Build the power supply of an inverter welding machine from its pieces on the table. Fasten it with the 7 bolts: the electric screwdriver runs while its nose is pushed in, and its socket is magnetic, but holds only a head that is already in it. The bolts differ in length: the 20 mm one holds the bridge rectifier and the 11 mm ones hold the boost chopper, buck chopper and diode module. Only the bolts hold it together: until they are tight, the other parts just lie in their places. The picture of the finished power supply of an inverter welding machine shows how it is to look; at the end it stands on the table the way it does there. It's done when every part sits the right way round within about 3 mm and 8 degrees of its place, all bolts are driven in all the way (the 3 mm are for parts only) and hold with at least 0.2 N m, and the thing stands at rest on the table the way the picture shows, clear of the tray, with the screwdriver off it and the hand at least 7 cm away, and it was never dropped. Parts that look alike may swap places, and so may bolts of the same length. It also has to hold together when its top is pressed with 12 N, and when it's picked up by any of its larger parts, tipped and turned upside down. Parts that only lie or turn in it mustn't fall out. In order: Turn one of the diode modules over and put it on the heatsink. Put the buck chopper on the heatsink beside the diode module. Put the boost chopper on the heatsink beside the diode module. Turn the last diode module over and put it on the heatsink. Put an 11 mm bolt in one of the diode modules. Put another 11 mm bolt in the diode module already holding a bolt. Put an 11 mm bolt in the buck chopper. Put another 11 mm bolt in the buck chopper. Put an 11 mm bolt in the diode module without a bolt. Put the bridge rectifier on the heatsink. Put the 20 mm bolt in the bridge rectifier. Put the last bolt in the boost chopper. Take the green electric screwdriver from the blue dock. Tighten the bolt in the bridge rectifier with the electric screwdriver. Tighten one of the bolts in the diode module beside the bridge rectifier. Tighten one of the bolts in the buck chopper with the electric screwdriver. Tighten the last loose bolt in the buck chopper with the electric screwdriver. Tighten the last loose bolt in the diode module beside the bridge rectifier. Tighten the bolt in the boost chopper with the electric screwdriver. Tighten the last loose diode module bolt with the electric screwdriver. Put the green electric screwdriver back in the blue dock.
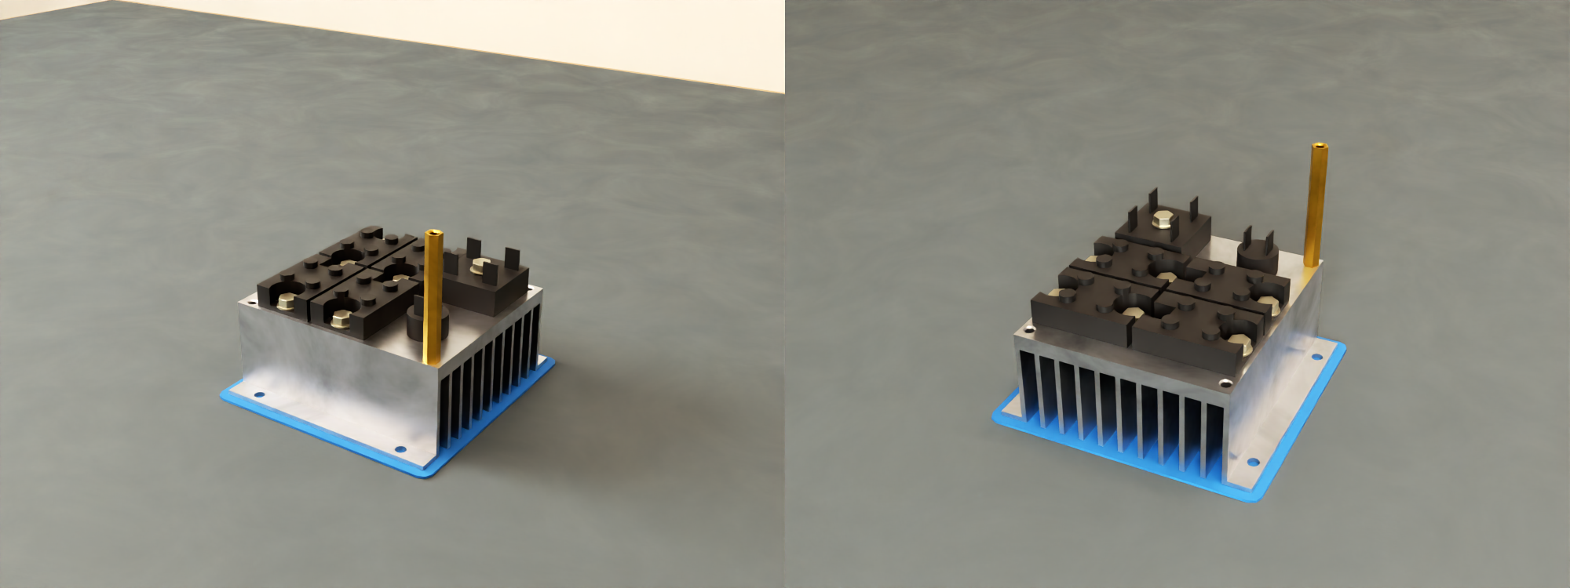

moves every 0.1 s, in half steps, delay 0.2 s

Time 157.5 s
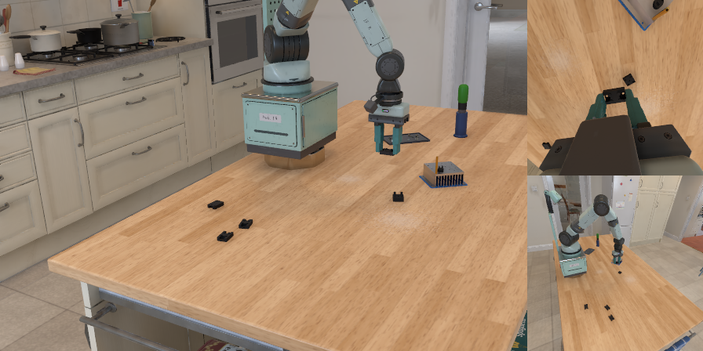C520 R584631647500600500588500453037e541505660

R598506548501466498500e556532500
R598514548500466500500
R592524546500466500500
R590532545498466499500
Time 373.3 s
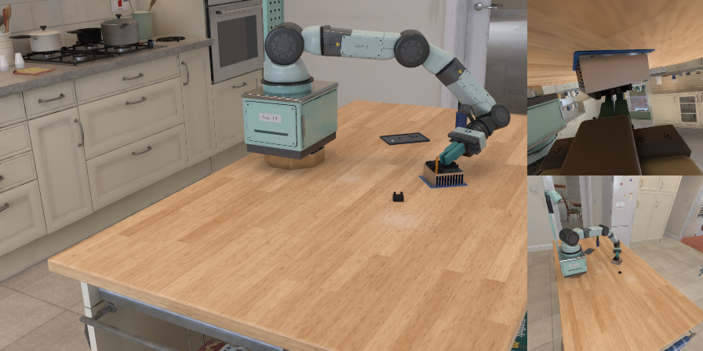C520 R622647667424534444559500419006e606574708

hold
hold
hold
hold
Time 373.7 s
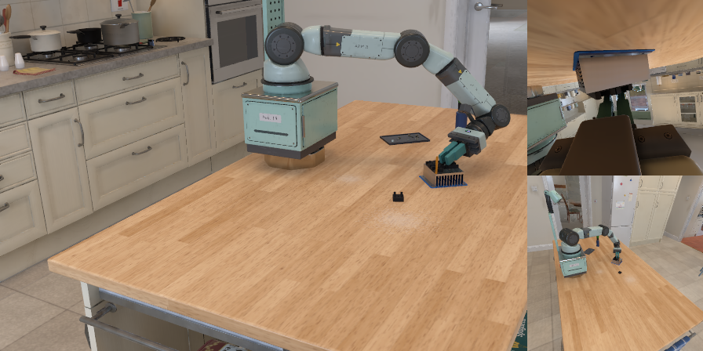C520 R622647667424534444559500419010e606574708

hold
hold
hold
hold
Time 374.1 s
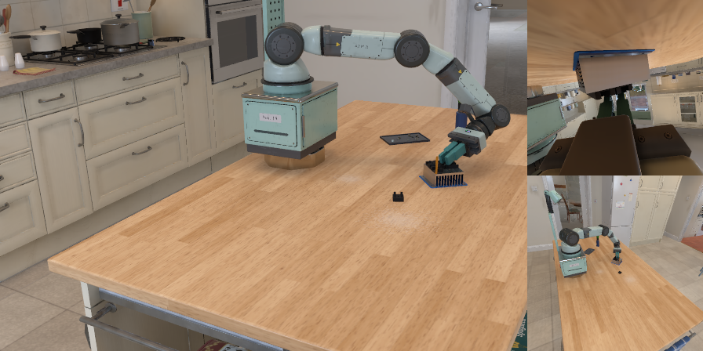C520 R622647667424534444559500419010e606574708

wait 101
R500496500
R499486502501498498500
R500478510503492495500
R501468523510484490500
R502466540513478485504
R500470556517474482500
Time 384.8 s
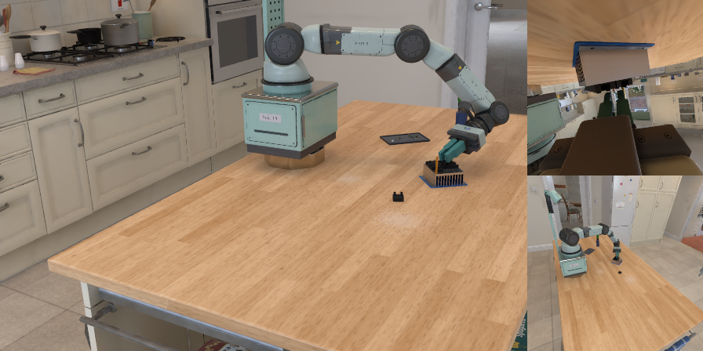C520 R622644668427537442562500422010e606563709

R501478569518472484500e485404526
R503482577518472484500
R502486582520474485500
R501490583521474487500
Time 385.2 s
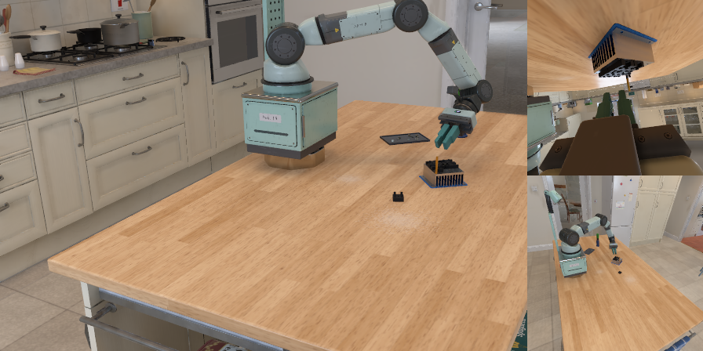C520 R623638680445552435577500436014e603542715

R500494589521474487500
R497496590522474489500
R498496591524474490500
R501498595524472490500
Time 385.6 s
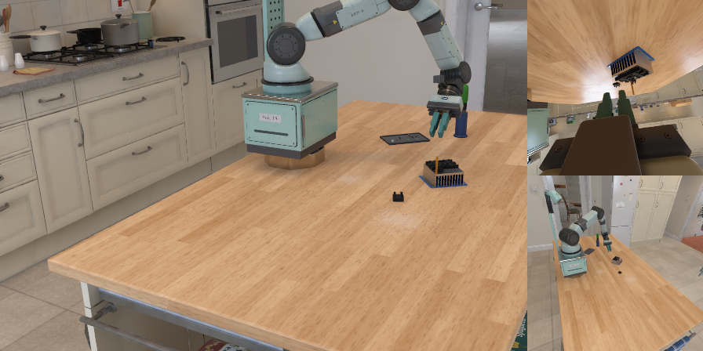C520 R623636699464567435588500452014e598530722

R503502592523474491500
R503504594524472493500
R502506589523472494500
R501508590524472497500
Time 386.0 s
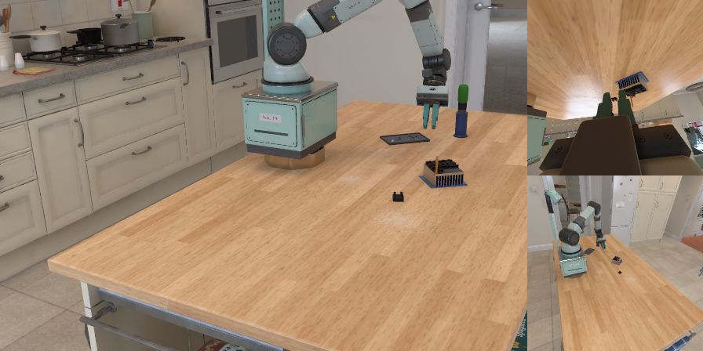C520 R624636718482579442596500470014e594522728

R502510589524474497500
R501516588526474498500
R501522590526472498500e504506505
R501526588524472500500
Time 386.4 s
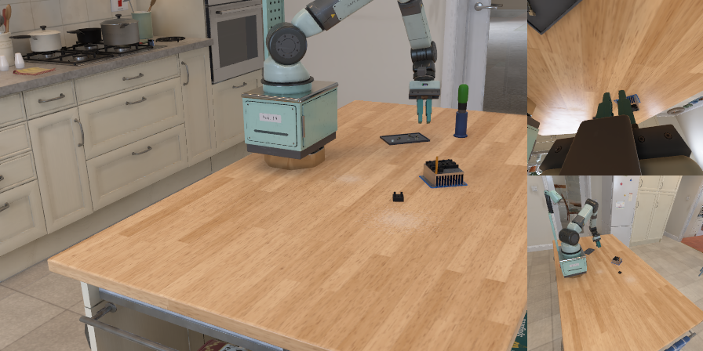C520 R624638738496589454600500491014e592520732

R501530583525472503500
R503534577527474504500
R503538563524476504500
R503540546521478502500
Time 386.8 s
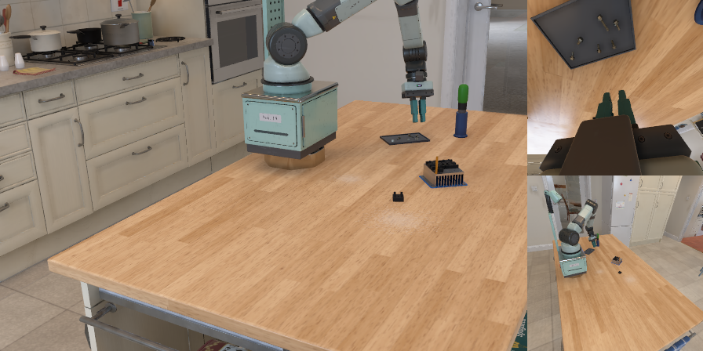C520 R625643754503595469600500509014e594522732

R501538530515482503500
R501528513511488502500
R499518504506494502500
R500508500
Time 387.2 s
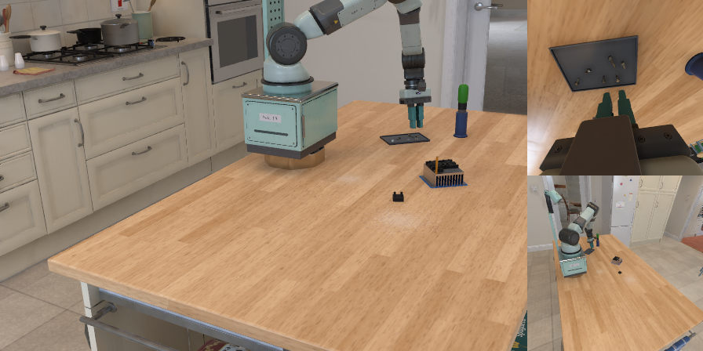C520 R625652765504599485597500526014e598530731

hold
hold
hold
R500500500
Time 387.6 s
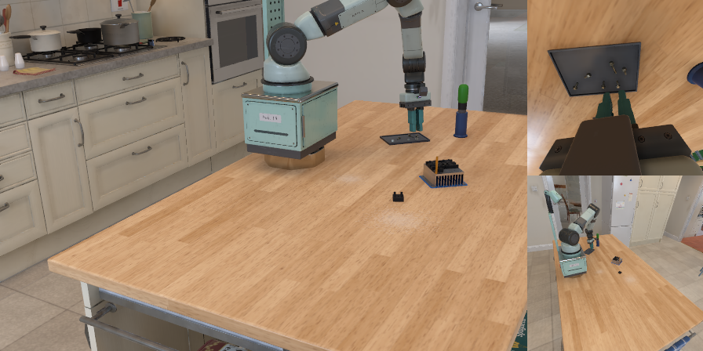C520 R625654765504599486596500527014e598531731

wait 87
R501504498
R505510496500502500500
R510516492
R512520489500504500500
R508522491
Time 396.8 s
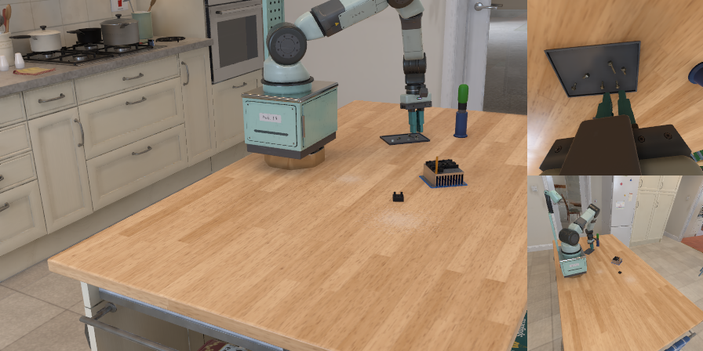C520 R627656764503599486596500526014e599532731

R503522495
R501516498
R500512500
R502506501
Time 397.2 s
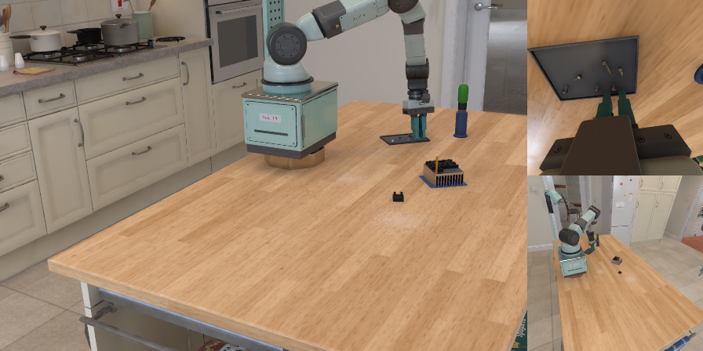C520 R628660763503599486597500525014e600535731

R502502501
hold
hold
hold
hold
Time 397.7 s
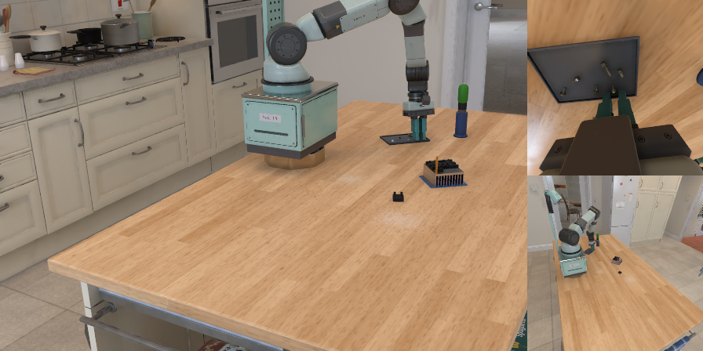C520 R628661763503599486597500525014e601536731

hold
R500500500500502500486
hold
hold
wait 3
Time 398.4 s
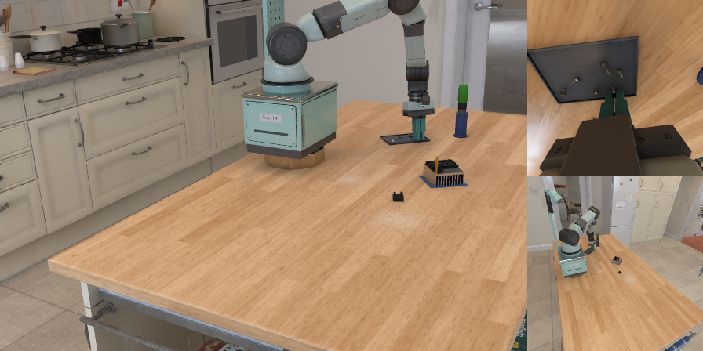C520 R628661763503599486597500524006e601536731

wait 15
R500498500
R500490500
R499476497497500498500
R499456487491500496500
R501440474483502496500
R503432453475502495500
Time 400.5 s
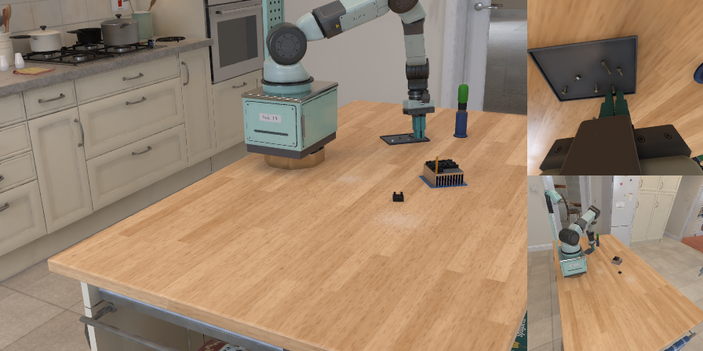C520 R628657763504599485597500524006e599532732

R503438432470504494500
R503446417468504493500
R504456409467504492500
R506464400466504494500e488480499
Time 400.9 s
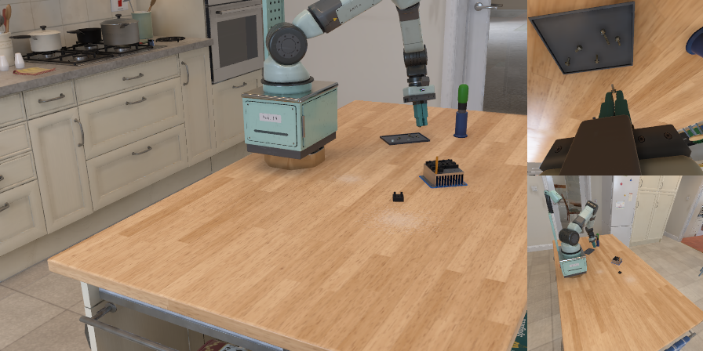C520 R628644751508594467598500522006e593522733

R507472398466504494500
R507478398468504493500
R507480398467504492500
R506486395467504492500
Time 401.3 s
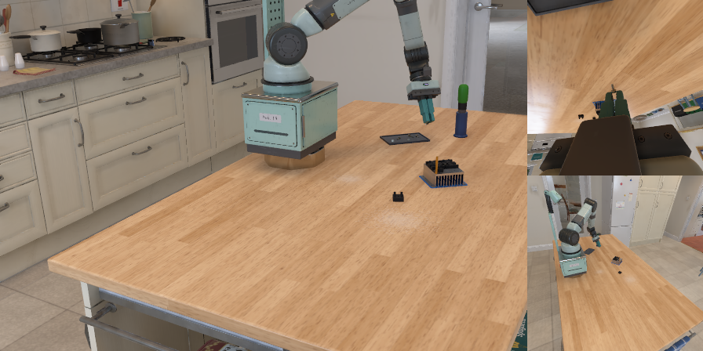C520 R629637730511583445598500520006e591518733

R505492397467502495500
R506496395467502495500
R505500397467504495500
R504502399467504495500
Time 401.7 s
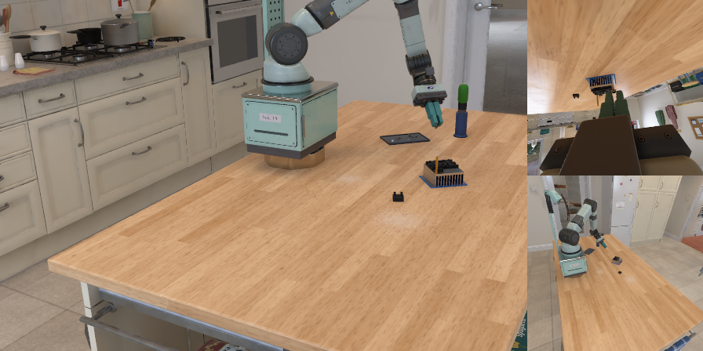C520 R630634708513567427599500517006e593521734

R505506397466504494500e527550492
R506512400466504494500
R503518403466504494500
R503522417467502495500
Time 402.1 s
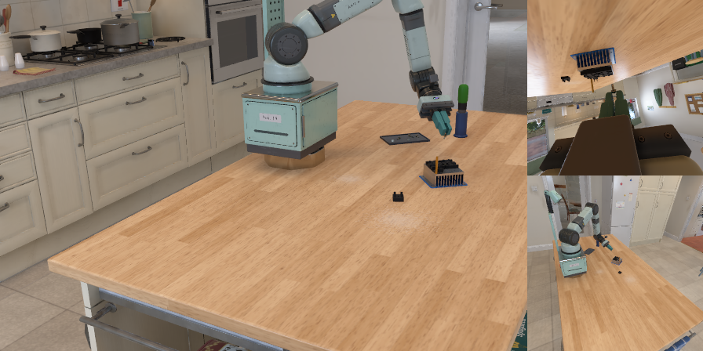C520 R631635686512547413599500514006e599532732

R504526435472502495500
R503528456478502497500
R503524475482502498500
R502520489488500499500
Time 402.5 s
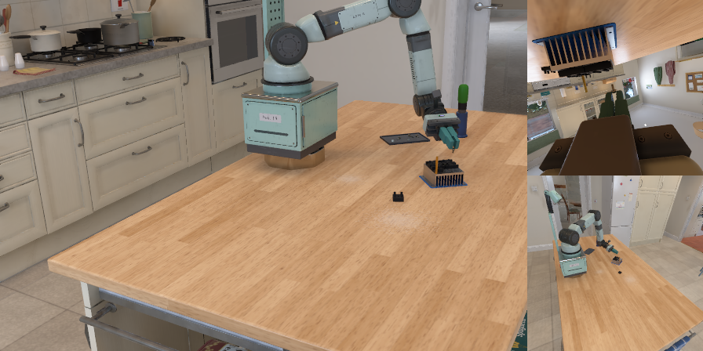C520 R631639671511528405599500512006e603544732

R502512497
R500504500
hold
hold
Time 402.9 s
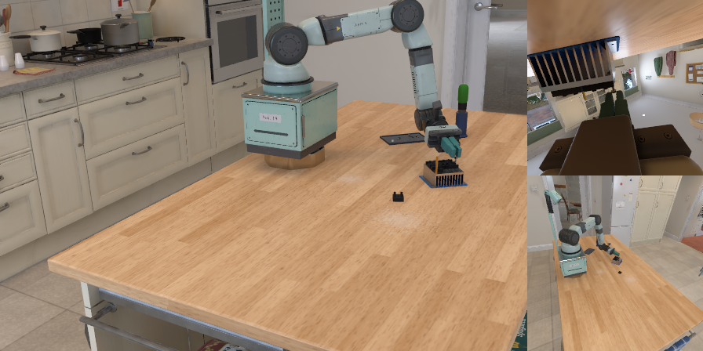C520 R632643667511519402599500511006e605553733

hold
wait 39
R500502500
R500504500
R502508501
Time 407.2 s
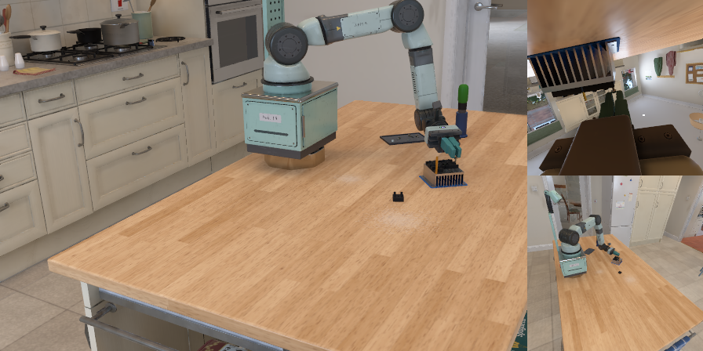C520 R632643667511519403599500511006e605553733

R502512501
R501516503
R502512501
R502508501
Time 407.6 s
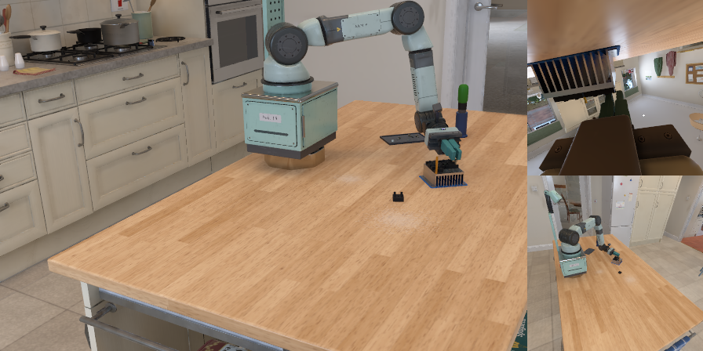C520 R632645667511519402599500511006e605556733

hold
R500502500
hold
hold
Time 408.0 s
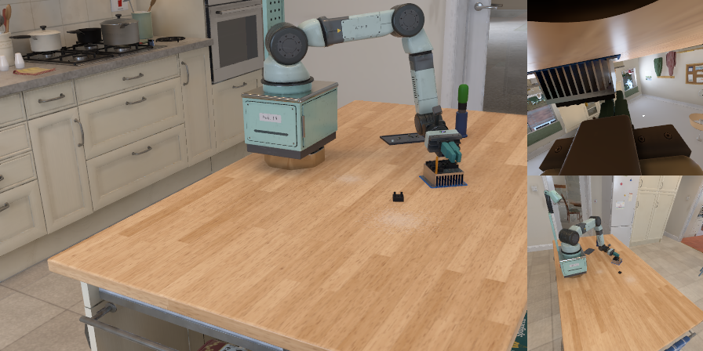C520 R632647667511519403599500511006e605557733

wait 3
R500500500498500499514
R500500500498500499504
R499500502500500500500
hold
hold
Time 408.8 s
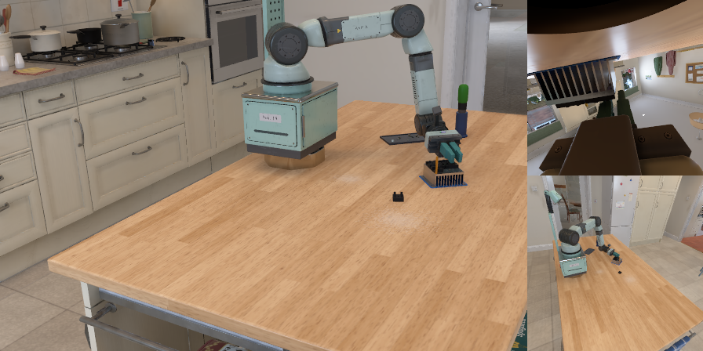C520 R632647668511519402599500511020e605557733

hold
hold
hold
hold
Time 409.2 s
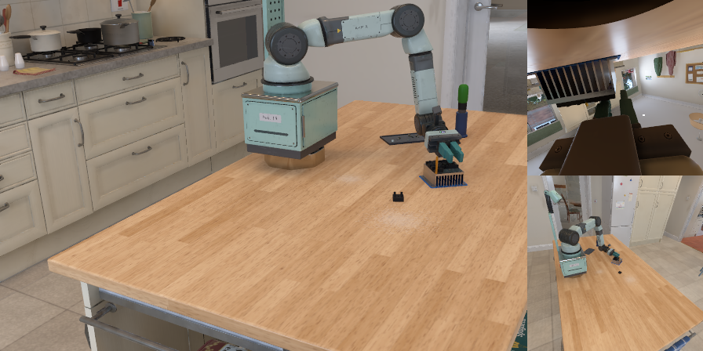C520 R632647668511519402599500511010e605557733

hold
hold
hold
hold
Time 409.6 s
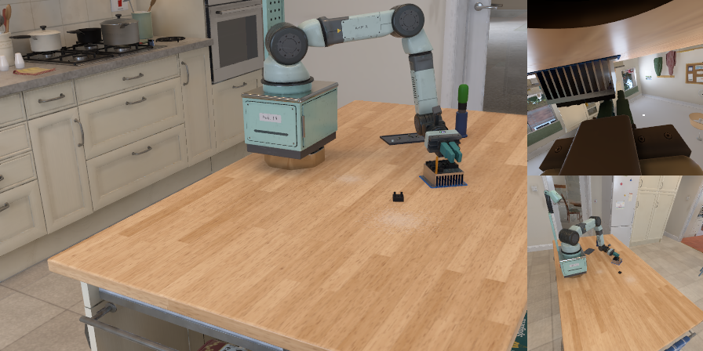C520 R632647668511519402599500511010e605557733

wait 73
R500498500
R502490501503500499500
R500480507507502500500
R495470525516504501500
R491462549527504504504
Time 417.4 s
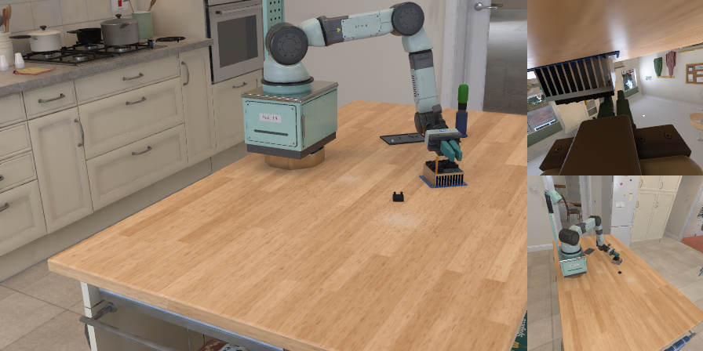C520 R632645668511520403599500511010e605556733

R489466573533506505500
R488476589535506505500
R486482602537506503500
R485488606535506502500
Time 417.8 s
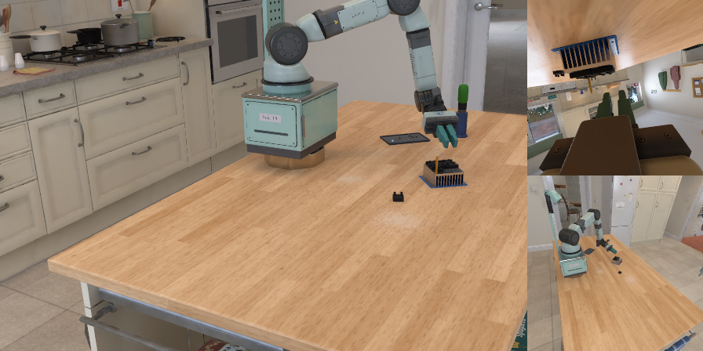C520 R630638680507539408600500508014e602540732

R485494606535508502500
R486496609535508502500
R486500609535506502500e485470494
R484504608533506501500
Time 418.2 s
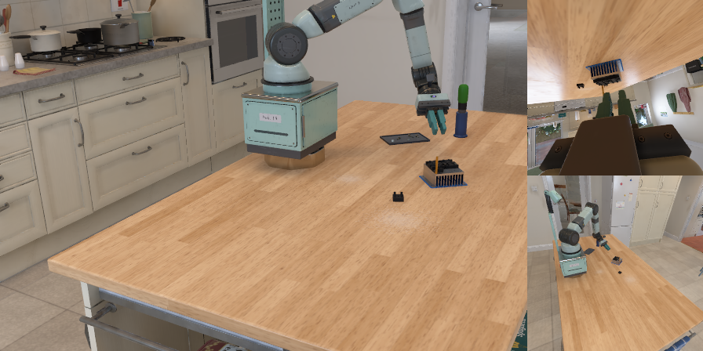C520 R627636702503562421600500503014e596527733

R480508610533506501500
R480510610533506501500
R482514609533506501500
R482518609534506499500
